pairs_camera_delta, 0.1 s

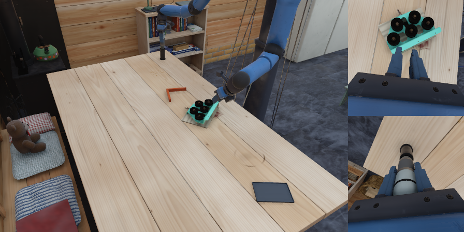R -89 -591 2025, -1 80 59, -27 57 -77, 36. L 215 -82 1305, -31 31 90, 88 -28 40, 20. Base. Camera 891, 1 -80 -60

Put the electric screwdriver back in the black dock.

R: position x=+0 y=+3 z=+1 grip=-36 | L: position x=+0 y=+0 z=+0 | base forward=+0 left=+0 turn_left=+0.0
